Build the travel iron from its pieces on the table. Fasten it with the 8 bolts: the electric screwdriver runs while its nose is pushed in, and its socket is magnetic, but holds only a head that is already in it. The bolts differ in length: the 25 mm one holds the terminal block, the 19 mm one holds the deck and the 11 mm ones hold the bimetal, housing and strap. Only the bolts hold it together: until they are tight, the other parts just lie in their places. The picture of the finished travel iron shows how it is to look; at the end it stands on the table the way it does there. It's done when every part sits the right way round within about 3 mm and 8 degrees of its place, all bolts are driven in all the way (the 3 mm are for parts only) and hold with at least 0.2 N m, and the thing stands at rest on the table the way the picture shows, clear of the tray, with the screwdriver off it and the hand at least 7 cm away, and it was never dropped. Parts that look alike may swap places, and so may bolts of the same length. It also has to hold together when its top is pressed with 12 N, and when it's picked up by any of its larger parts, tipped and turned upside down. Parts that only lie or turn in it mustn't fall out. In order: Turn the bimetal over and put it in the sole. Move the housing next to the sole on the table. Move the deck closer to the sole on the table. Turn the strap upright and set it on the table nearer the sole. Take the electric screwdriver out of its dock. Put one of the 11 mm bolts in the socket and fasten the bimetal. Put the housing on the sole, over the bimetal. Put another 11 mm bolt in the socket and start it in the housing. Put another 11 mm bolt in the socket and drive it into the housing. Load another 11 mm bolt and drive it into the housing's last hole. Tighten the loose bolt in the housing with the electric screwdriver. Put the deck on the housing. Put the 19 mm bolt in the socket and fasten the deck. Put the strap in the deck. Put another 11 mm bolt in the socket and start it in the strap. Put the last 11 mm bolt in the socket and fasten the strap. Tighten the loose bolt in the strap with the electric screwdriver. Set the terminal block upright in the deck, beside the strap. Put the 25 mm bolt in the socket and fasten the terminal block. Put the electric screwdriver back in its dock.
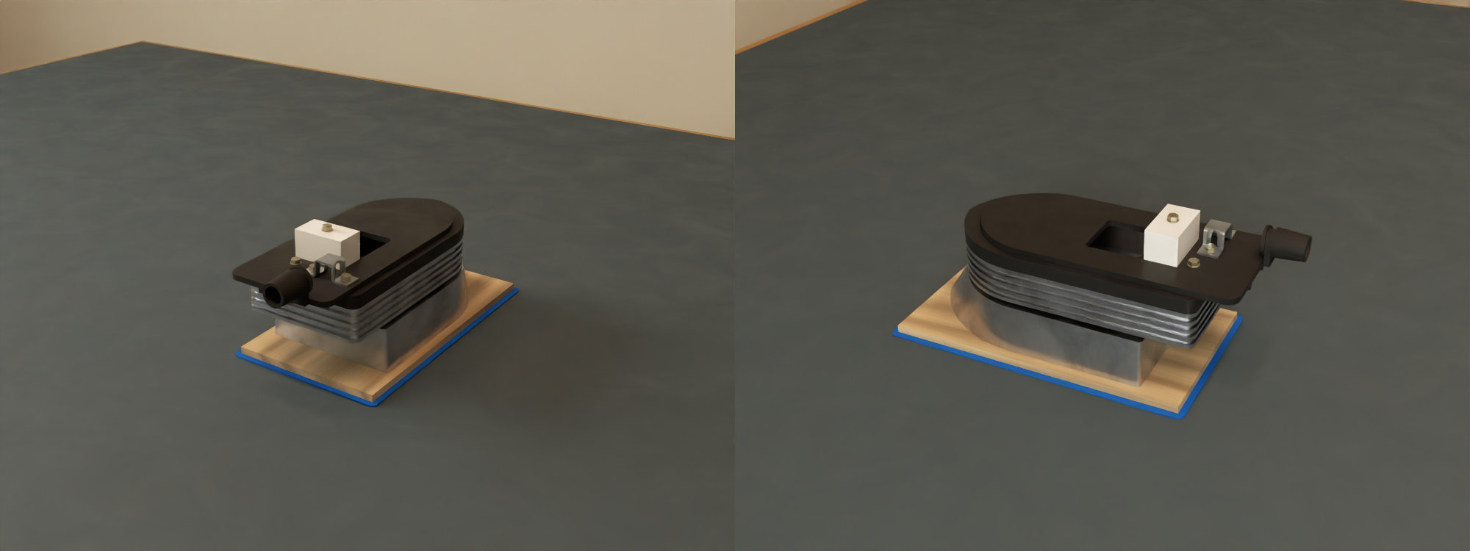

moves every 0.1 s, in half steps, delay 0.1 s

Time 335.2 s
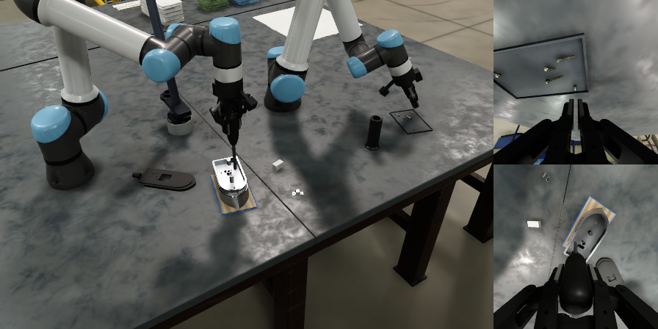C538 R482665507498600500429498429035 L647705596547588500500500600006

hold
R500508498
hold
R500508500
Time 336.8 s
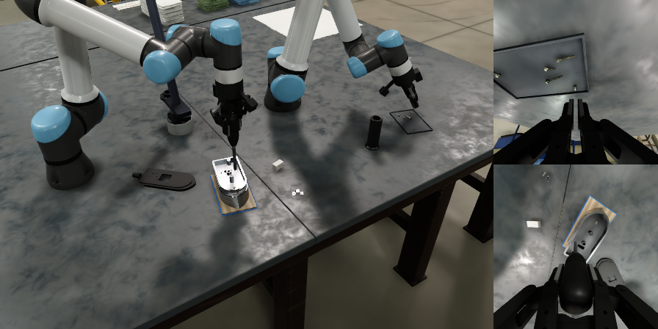C538 R482666507498600500429498429035 L647705596547588500500500600006

hold
hold
R500508500
hold
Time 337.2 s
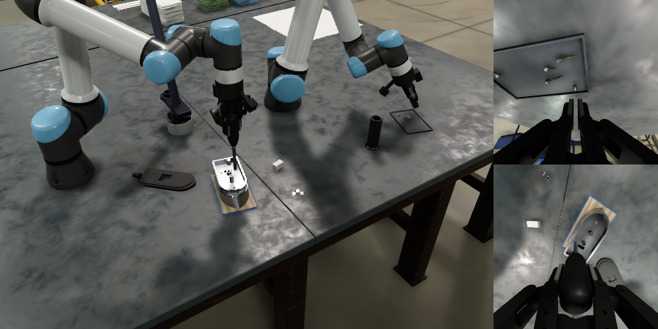C538 R482666507498600500429498429035 L647705596547588500500500600006

R500510500
hold
hold
hold
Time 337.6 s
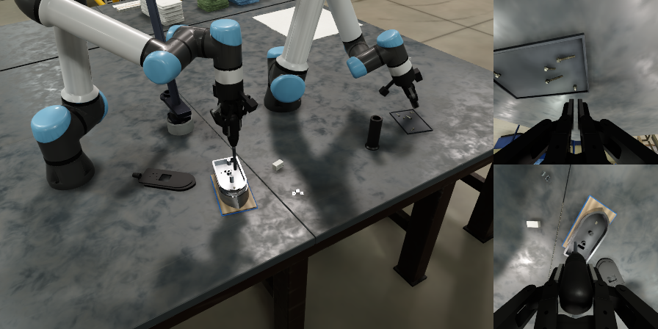C538 R482666507498600500429498429035 L647705596547588500500500600006

hold
hold
hold
hold
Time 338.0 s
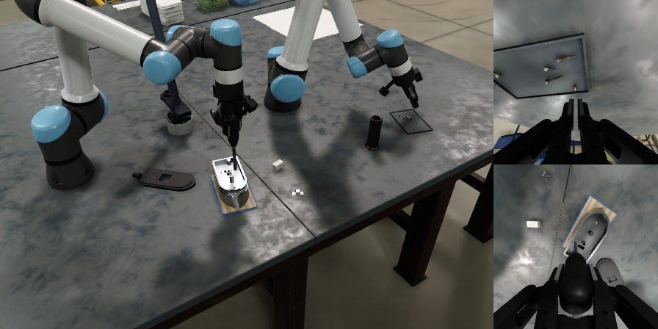C538 R482666507498600500429498429035 L647705596547588500500500600006

hold
R500508500
hold
R500510500
